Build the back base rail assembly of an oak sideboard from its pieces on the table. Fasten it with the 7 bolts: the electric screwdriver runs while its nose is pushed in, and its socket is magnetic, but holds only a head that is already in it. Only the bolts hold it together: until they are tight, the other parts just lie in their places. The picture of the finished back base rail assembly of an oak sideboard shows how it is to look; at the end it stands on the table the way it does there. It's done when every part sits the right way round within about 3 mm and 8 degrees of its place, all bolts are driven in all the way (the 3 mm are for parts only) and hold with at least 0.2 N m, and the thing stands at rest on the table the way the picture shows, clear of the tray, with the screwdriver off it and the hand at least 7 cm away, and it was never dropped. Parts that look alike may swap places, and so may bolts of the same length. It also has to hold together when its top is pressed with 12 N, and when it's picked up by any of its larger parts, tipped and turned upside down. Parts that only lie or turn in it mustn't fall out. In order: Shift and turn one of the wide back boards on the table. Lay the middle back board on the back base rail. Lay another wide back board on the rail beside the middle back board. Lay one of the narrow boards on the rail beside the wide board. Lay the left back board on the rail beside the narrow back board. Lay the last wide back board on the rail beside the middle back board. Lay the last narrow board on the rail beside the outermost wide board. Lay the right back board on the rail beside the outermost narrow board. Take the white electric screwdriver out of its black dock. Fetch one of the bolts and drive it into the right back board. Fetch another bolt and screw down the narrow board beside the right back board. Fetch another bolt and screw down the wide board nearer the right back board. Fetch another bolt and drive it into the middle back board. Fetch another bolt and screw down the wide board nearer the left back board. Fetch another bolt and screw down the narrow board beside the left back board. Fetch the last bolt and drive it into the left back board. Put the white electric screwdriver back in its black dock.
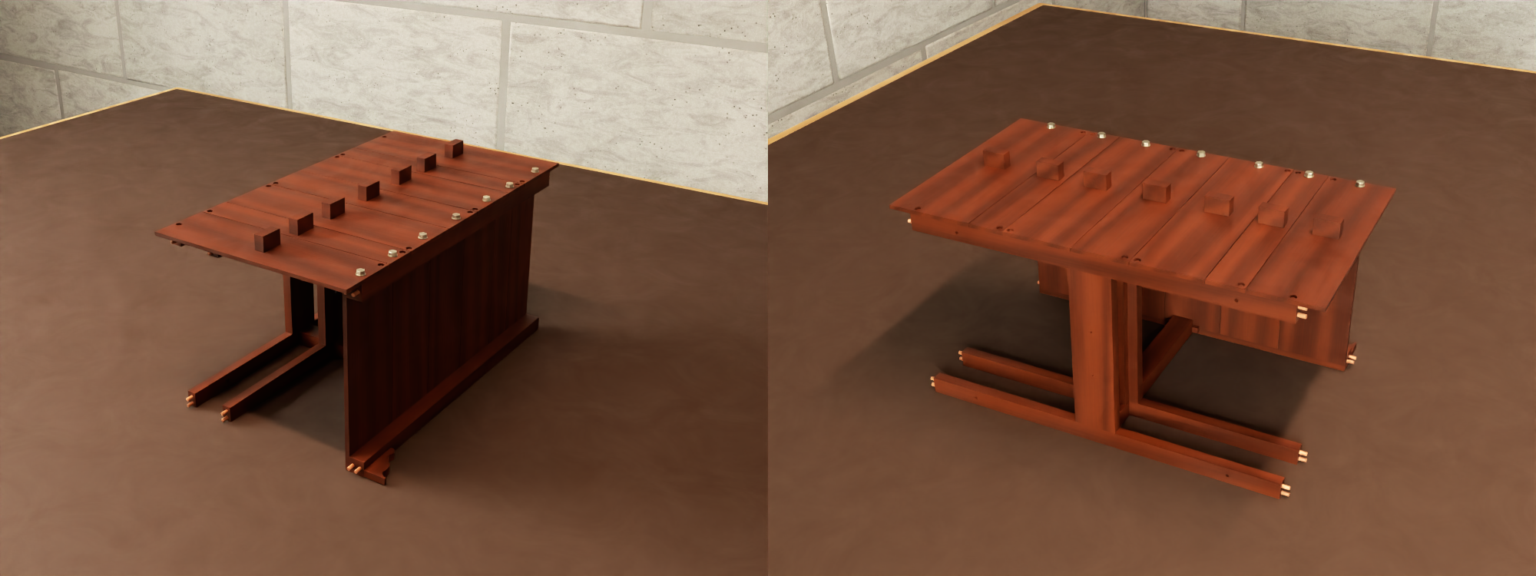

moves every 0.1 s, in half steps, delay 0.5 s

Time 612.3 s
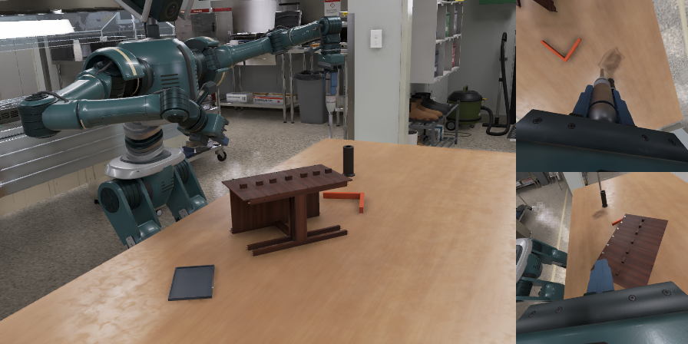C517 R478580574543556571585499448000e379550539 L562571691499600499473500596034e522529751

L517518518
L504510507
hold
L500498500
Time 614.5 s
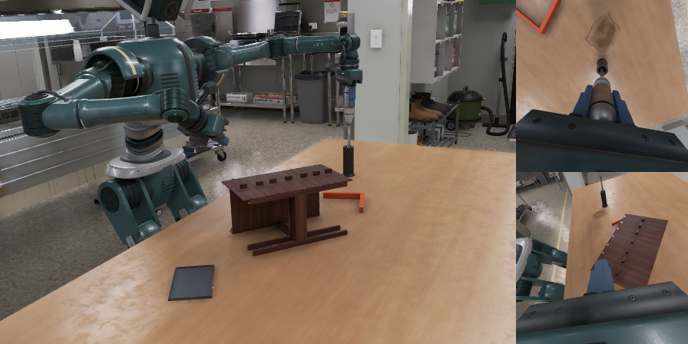C517 R478580574543556571585499448000e379550539 L579587712499600500473500596034e520534756

L497534499
L497530499
L498524501
L500516500
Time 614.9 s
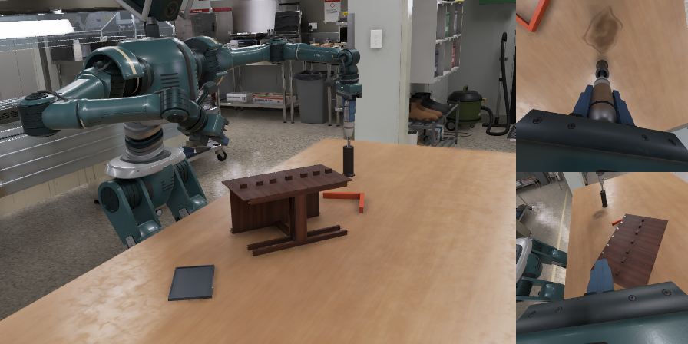C517 R478580574543556571585499448000e379550539 L579600712499600500473500596034e520537756

L500510500
L500504500
L498500501
hold
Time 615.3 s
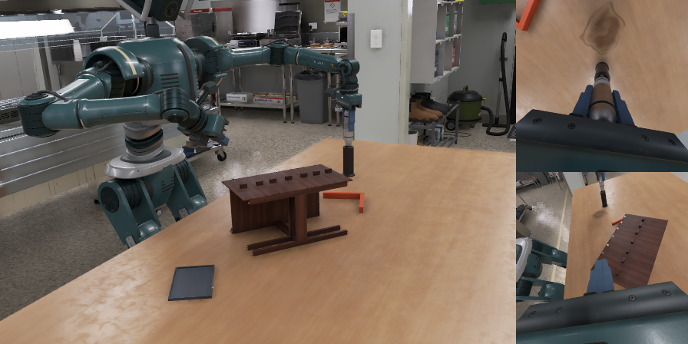C517 R478580574543556571585499448000e379550539 L579608712499600500473500596034e521540755

hold
hold
hold
R500500500500500500536 L500500500500500500526
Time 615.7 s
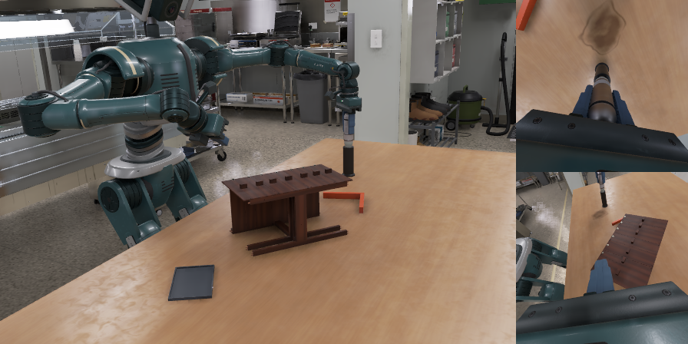C517 R478580574543556571585499448000e379550539 L579610712499600500473500596034e521541755

hold
hold
L500500500
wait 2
L500498500
